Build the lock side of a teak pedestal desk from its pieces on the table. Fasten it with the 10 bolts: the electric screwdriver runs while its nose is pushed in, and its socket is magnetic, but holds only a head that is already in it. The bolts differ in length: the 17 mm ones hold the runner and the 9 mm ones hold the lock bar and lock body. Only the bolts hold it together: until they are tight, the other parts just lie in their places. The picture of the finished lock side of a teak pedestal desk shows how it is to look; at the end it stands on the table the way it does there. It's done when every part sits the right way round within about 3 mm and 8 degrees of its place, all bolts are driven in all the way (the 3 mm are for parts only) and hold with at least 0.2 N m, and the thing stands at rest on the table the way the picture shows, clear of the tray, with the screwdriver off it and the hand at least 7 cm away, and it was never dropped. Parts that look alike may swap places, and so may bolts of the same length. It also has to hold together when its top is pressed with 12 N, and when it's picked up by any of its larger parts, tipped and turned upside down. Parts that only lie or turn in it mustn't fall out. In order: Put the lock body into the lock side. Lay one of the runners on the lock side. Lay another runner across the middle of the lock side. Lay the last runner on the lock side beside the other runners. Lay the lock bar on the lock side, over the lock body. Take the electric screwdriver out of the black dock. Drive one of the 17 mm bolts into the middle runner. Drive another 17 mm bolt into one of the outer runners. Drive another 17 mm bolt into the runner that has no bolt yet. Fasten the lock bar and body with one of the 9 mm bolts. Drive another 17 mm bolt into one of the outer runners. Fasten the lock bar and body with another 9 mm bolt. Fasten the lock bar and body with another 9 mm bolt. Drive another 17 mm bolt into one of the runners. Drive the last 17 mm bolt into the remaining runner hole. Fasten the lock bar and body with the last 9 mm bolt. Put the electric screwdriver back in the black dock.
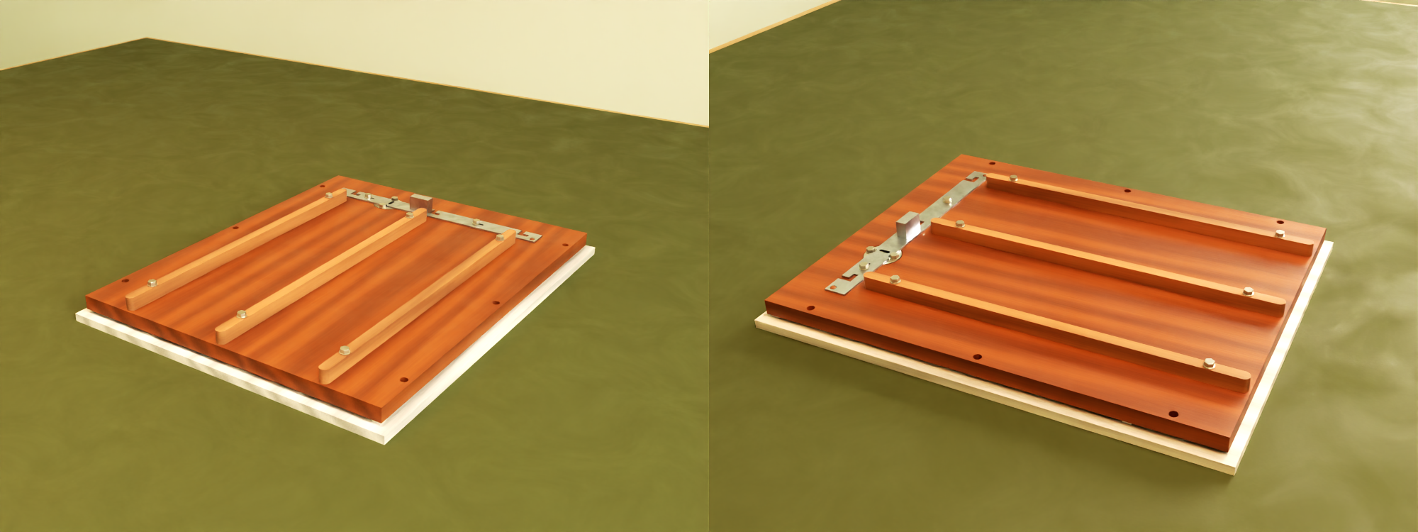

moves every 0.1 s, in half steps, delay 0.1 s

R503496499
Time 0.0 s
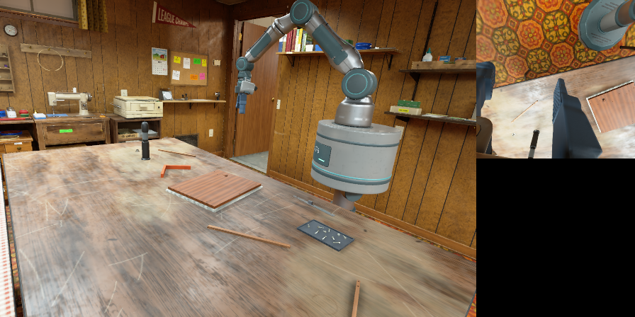C517 R508547629501600500518500402090e571426586

hold
R502498497
R502498497
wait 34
B500499500
B501495502
B503489505
B505482509
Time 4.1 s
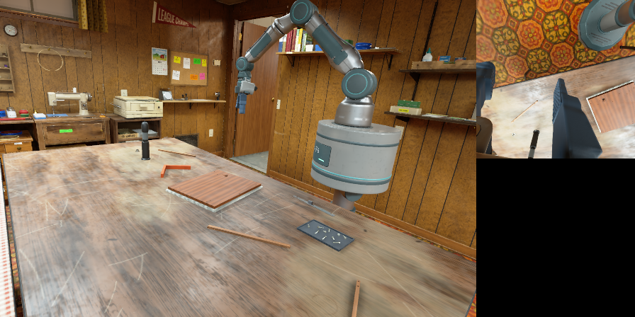C517 R507547630500600500519500402090e570426587

B507475512
B509468515
B511462518
B512456521
B514451524
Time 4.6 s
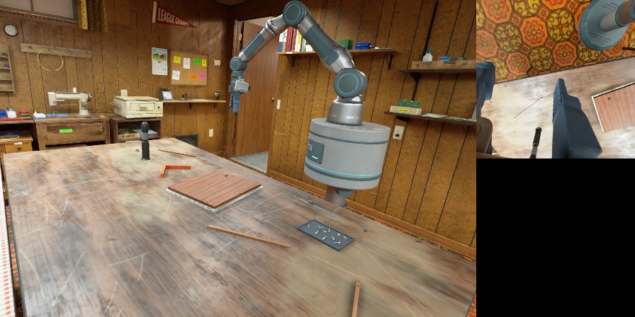C517 R496548637501600500524500403090e560426599

B515445526
B517441528
B518437530
B520433532
B520430533
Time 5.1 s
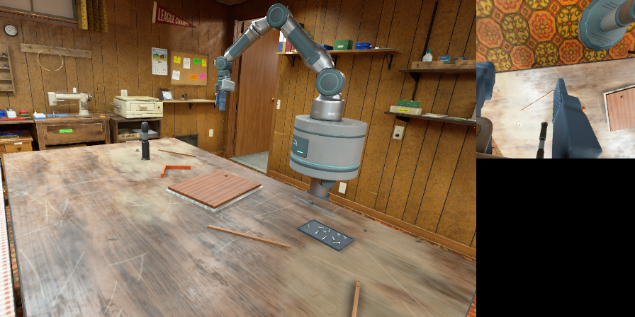C517 R474548650501600500533500406090e540426619

B521428534
B522427535
B522426536
B522425536
B522425535
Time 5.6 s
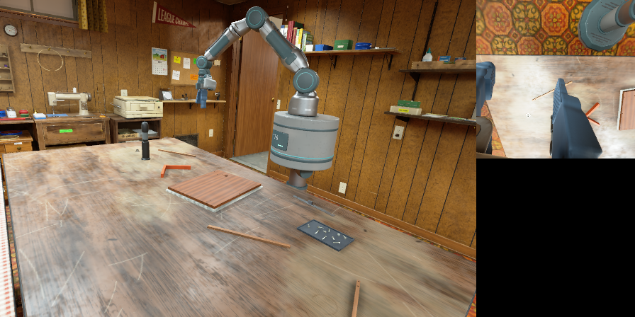C517 R443548663501600500544500410090e513426640

B522426535
B521429534
B520431533
B519434531
B518437530
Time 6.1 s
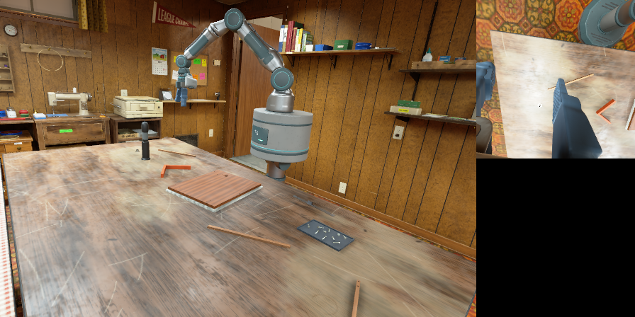C517 R412547672501600500555500416090e485426658

B517441528
B516445526
B514450524
B512456521
B511463518
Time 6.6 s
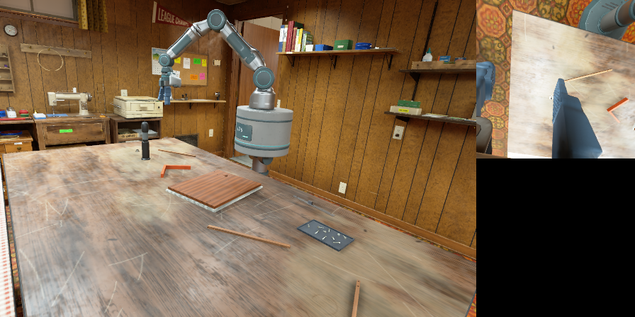C517 R388548676501600500563500422090e462425668

B509469515
B507475512
B505481509
B503489505
hold
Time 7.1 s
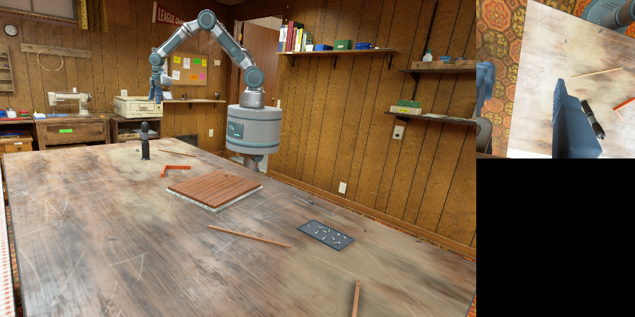C517 R376548678501600500566500425090e452425672

hold
hold
hold
hold
hold
